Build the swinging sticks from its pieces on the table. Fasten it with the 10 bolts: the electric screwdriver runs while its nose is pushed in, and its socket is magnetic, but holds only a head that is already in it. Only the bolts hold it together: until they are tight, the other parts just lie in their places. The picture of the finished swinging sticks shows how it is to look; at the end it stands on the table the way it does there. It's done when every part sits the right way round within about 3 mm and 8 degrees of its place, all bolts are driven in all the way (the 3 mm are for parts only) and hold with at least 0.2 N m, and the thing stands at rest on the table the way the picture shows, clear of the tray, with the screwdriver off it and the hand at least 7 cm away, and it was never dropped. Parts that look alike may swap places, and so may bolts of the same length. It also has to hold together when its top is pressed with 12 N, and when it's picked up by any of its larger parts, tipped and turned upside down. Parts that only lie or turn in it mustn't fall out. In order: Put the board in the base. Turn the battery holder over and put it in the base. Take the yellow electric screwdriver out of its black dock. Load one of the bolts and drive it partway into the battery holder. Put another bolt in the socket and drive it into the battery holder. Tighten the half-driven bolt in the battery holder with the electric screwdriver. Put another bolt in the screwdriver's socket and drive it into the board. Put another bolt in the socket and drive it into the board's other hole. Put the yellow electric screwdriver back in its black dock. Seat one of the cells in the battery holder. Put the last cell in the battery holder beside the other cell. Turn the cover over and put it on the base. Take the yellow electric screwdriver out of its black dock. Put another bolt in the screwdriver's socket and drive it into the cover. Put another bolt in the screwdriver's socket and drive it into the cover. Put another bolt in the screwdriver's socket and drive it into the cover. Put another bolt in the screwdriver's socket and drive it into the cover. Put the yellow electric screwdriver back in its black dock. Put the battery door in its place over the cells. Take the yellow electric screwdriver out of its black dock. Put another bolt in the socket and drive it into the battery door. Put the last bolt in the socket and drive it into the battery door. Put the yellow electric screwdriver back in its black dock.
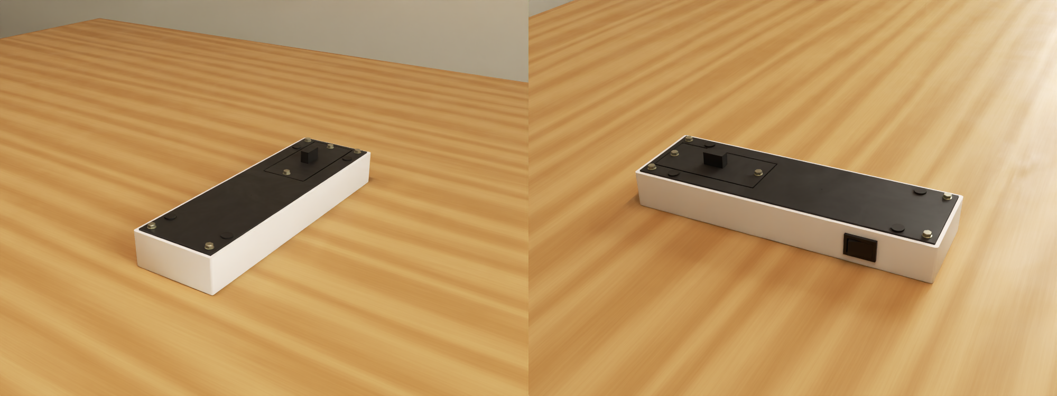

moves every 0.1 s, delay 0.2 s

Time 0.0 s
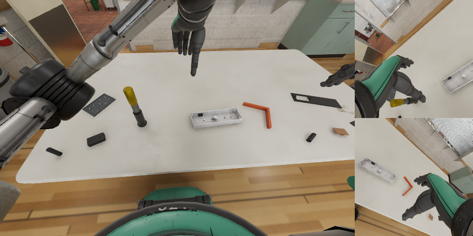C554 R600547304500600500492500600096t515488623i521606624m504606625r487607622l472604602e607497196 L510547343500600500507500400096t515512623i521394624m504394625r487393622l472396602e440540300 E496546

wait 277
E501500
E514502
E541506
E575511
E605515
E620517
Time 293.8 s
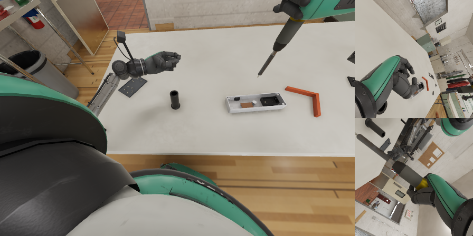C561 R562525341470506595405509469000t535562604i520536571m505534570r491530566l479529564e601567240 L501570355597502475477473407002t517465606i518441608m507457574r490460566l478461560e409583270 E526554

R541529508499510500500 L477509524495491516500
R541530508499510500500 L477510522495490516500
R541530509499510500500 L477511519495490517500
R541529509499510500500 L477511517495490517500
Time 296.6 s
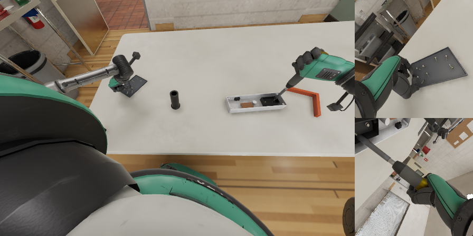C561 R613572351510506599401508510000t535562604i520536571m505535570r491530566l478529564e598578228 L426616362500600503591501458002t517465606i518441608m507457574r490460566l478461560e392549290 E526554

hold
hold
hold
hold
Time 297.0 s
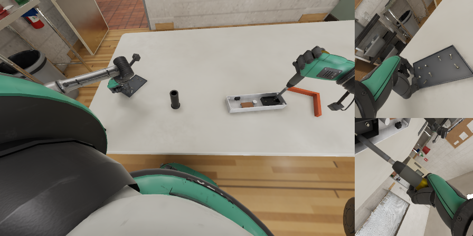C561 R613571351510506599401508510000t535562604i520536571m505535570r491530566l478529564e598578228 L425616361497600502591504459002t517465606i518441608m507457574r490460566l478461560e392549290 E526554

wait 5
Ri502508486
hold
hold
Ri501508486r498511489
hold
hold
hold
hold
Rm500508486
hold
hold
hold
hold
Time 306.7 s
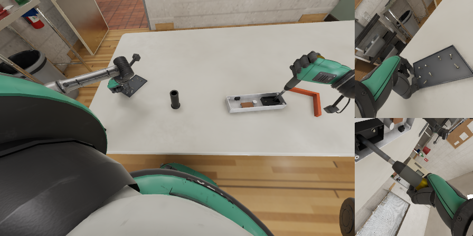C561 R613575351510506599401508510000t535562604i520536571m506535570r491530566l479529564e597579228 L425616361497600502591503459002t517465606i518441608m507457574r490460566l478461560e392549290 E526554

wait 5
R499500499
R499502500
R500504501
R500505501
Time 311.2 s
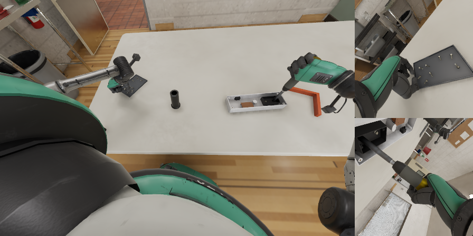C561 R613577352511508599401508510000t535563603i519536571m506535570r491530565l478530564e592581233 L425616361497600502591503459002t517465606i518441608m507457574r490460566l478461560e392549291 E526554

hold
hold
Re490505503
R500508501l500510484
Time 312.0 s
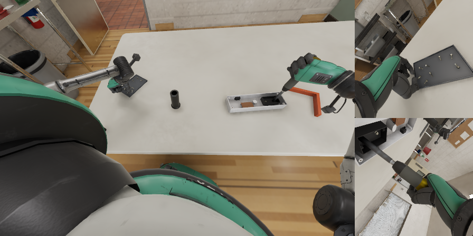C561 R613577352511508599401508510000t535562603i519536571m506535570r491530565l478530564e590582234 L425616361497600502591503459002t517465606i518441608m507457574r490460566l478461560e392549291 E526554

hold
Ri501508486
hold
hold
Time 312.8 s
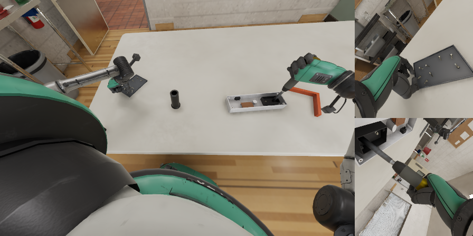C561 R613577352511508599401508510000t535562603i520536571m506535570r491531566l478530564e590582234 L425616361497600502591503459002t517465606i518441608m507457574r490460566l478461560e392549291 E526554

hold
hold
Rm499508486
Rr499510488
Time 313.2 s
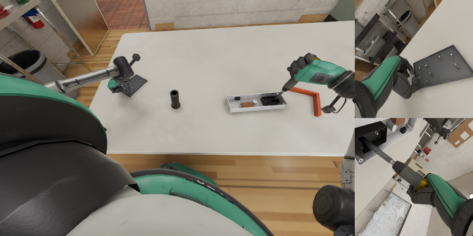C561 R613577352511508599401508510000t535562603i520536571m506535570r491531566l478530564e590582234 L425616361497600502591503459002t517465606i518441608m507457574r490460566l478461560e392549291 E526554

hold
hold
Rl500509483
hold
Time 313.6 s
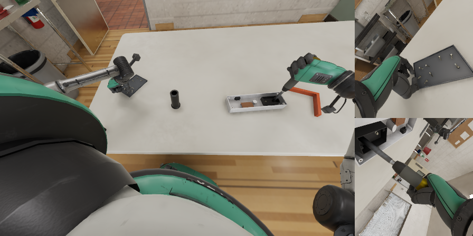C561 R613577352511508599401508510000t535562603i520536571m505535570r491530565l478530564e590582234 L425616361497600502591503459002t517465606i518441608m507457574r490460566l478461560e392549291 E526554

Rr499511489
hold
hold
hold
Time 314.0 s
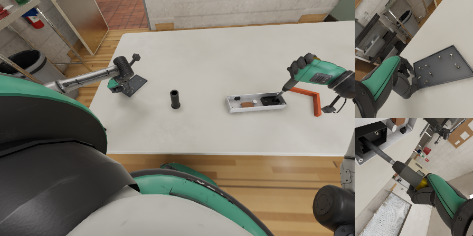C561 R613577352511508599401508510000t535562603i520536571m505534570r491530565l479529563e590582234 L425616361497600502591503459002t517465606i518441608m507457574r490460566l478461560e392549291 E526554

hold
hold
Rm500508487
hold
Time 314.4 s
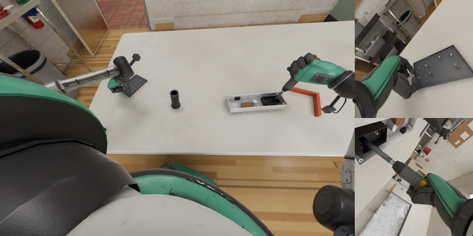C561 R613577352511508599401508510000t535562603i520536571m505534570r491530565l479529563e590582234 L425616361497600502591503459002t517465606i518441608m507457574r490460566l478461560e392549291 E526554

hold
hold
Rr498511489
hold
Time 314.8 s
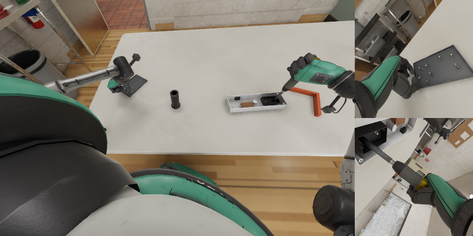C561 R613577352511508599401508510000t535562603i520536571m505535570r491530565l479529563e590582234 L425616361497600502591503459002t517465606i518441608m507457574r490460566l478461560e392549291 E526554

Rl499510484
hold
hold
hold
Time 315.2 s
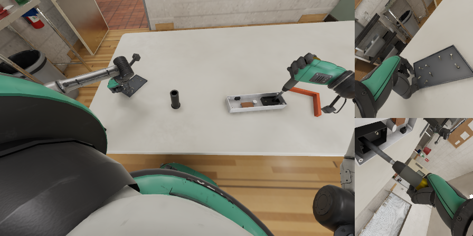C561 R613577352511508599401508510000t535562603i520536571m505535570r491530565l478529563e590582234 L425616361497600502591503459002t517465606i518441608m507457574r490460566l478461560e392549291 E526554

hold
hold
hold
hold
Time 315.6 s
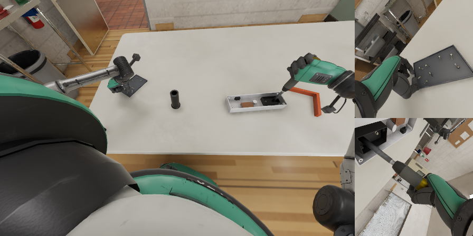C561 R613577352511508599401508510000t535562603i520536571m505535570r491530565l478529563e590582234 L425616361497600502591503459002t517465606i518441608m507457574r490460566l478461560e392549291 E526554

Rl500510484
hold
hold
hold
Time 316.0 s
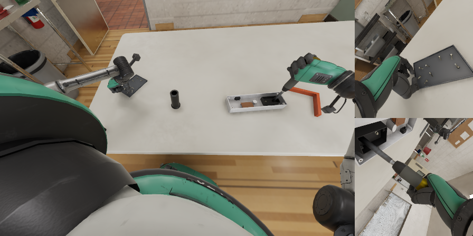C561 R613577352511508599401508510000t535562603i520536571m505535570r491530565l479530563e590582234 L425616361497600502591503459002t517465606i518441608m507457574r490460566l478461560e392549291 E526554

hold
hold
Rr499511489
R500506500
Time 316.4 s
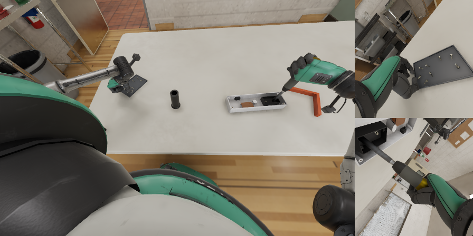C561 R613577352511508599401508510000t535562603i520536571m505535570r491530565l479530563e590582234 L425616361497600502591503459002t517465606i518441608m507457574r490460566l478461560e392549291 E526554

R500504500
R500501500501500499500
R499501503498500498500
R497504511492500497500
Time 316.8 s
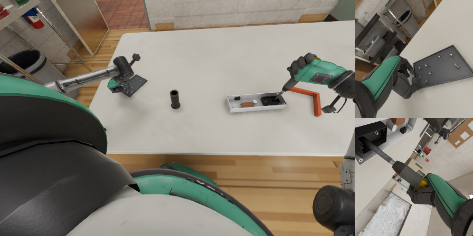C561 R613577352511508599401508510000t535562603i520536571m506535570r491530565l479530563e590582234 L425616361497600502591503459002t517465606i518441608m507457574r490460566l478461560e392549291 E526554

R495509518487500496500
R495512522484500496500
R495514522483500496500r499511490
R495514521484500496500i500508486
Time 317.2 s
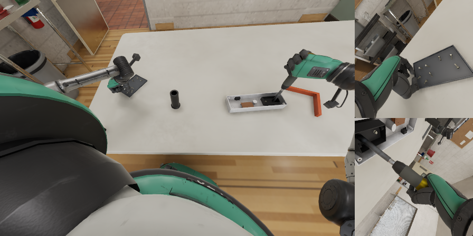C561 R612579357511520597401513509000t535562603i520536571m506535570r491530565l479530563e592579237 L425616361497600502591503459002t517465606i518441608m507457574r490460566l478461560e392549290 E526554

R496512517486500496500
R498508510491500497500
R499502504
R501494500r498511489l499509484
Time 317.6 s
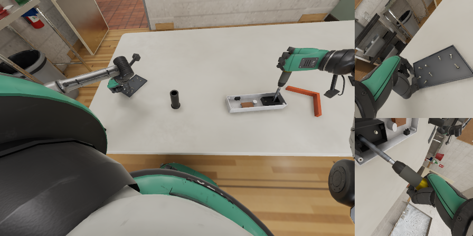C561 R610584364512538592402518506000t535562603i519536571m506535570r491531566l479530563e594570246 L425616361497600502591503459002t517465606i518441608m507457574r490460566l478461560e392549290 E526554

R501484498
R500473498i501508485
R497470496502498501500
R495474491506497502500t499504498
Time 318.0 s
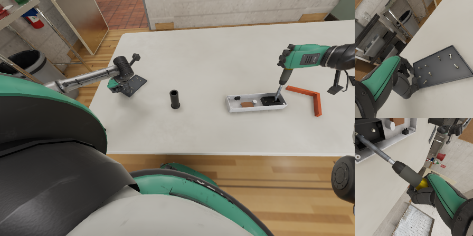C561 R610581365513541590402520505000t535563603i519536571m506535570r491531565l478529563e594568248 L425616361497600502591503459002t517465606i518441608m507457574r490460566l478461560e391548290 E526554

R493483485510495503500
R491490481513493504500t499503498
R489493479516492505500
R489494478517492506500
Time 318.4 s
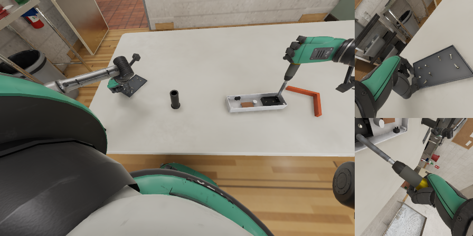C561 R608572361507532595401517502000t535563603i519536571m506535570r491531565l478529563e595570245 L425616361497600502591503459002t517465606i518441608m507457574r490460566l478461560e392549290 E526554

R490497479516493506500
R492501483512494504500l500510485
R494508488508495503500
R497510494i502508486
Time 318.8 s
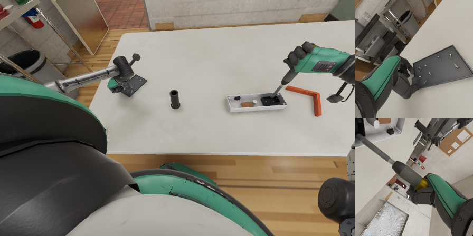C561 R603569353496509599401510495000t535563603i519536571m506535570r491531565l478529563e591578237 L425616361497600502591503459002t517465606i518441608m507457574r490460566l478461560e392549290 E526554

R499510498501499501500
R499505500
hold
hold
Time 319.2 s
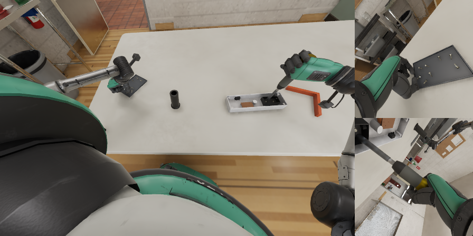C561 R602573351493504600401508492000t535563603i520536571m506535570r491531565l479530563e589581235 L425616361497600502591503459002t517465606i518441608m507457574r490460566l478461560e392549290 E526554

Rm499509487
hold
Ri501508485
hold
hold
hold
hold
hold
Rm500508487r499511489
hold
hold
hold
Rl499509485
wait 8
Rl500510485
Ri500508485
hold
Rr498511489
hold
hold
Rt499504498i501508485
R499498497
R498497496t498505498
R498498496t499504498
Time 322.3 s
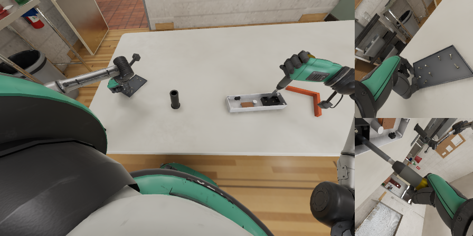C561 R602573351493504600401508492000t535563603i519536571m506535570r491531565l479530563e589581235 L425616361497600502591503459002t517465606i518441608m507457574r490460566l478461560e392549290 E526554

R499500498t499503498
R500502499
R500502499
R500502499t499502499
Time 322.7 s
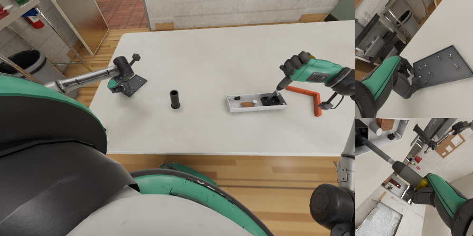C561 R601573350493504600401508492000t535563603i519536571m506535570r491531565l479530563e588582234 L425616361497600502591503459002t517465606i518441608m507457574r490460566l478461560e392549290 E526554

R500502500
hold
R499500500i502508485
R499501499
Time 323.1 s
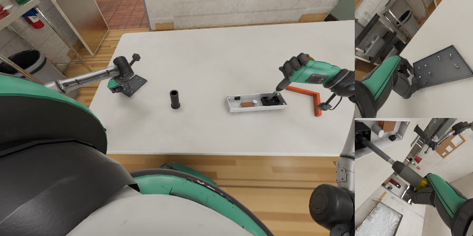C561 R601574349493504600401508492000t535563603i519536571m506535570r491531565l479530563e588582234 L425616361497600502591503459002t517465606i518441608m507457574r490460566l478461560e392549290 E526554

hold
R500501499l499509485
R500499500
hold
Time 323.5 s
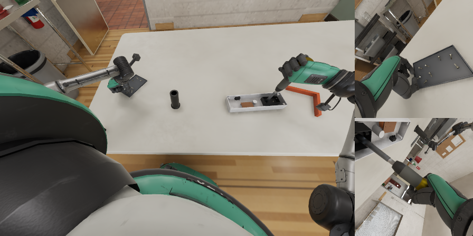C561 R601574349493504600401508492000t535562603i520536570m506535570r491531565l479530563e588583234 L425616361497600502591503459002t517465606i518441608m507457574r490460566l478461560e392549290 E526554

hold
hold
hold
Ri501508485
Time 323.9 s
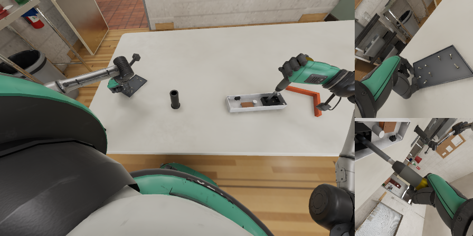C561 R601574350493504600401508492000t535562603i520536570m506535570r491530565l478530563e588582234 L425616361497600502591503459002t517465606i518441608m507457574r490460566l478461560e392549290 E526554

Rr499511490
hold
R500501500l500510485
R500503501
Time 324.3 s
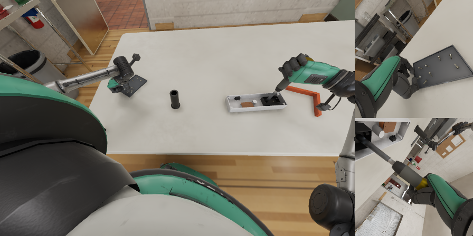C561 R601574350493504600401508492000t535562603i520536570m506535570r491531565l478530563e588583234 L425616361497600502591503459002t517465606i518441608m507457574r490460566l478461560e392549290 E526554

R500505501
hold
R500504501
hold
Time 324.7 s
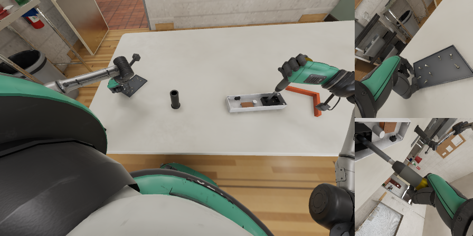C561 R601575350493504600401508492000t535562603i520536570m506535570r491531565l479530563e588582235 L425616361497600502591503459002t517465606i518441608m507457574r490460566l478461560e392549290 E526554

hold
hold
R500503500
hold
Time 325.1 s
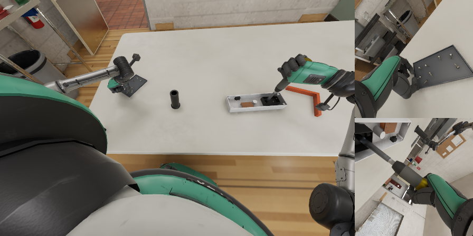C561 R601575350493505600401508492000t535562603i520536570m506535570r491531565l479530563e588582235 L425616361497600502591503459002t517465606i518441608m507457574r490460566l478461560e392549290 E526554

hold
hold
Re494502502
Ri501508486
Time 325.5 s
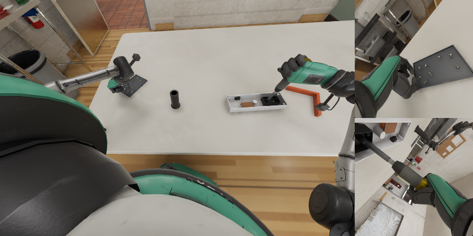C561 R601575350493505600401508492000t535562603i520536570m506535570r491531565l479530563e588582235 L425616361497600502591503459002t517465606i518441608m507457574r490460566l478461560e392549290 E526554

R500504501
R500506501
R500506501r498511489
R500506501
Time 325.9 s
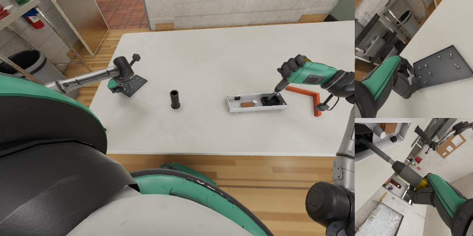C561 R601576350493505600401508492000t535562603i520536570m506535570r491531565l479530563e587583235 L425616361497600502591503459002t517465606i518441608m507457574r490460566l478461560e392549290 E526554

R500506501
R500507501
hold
R501507501
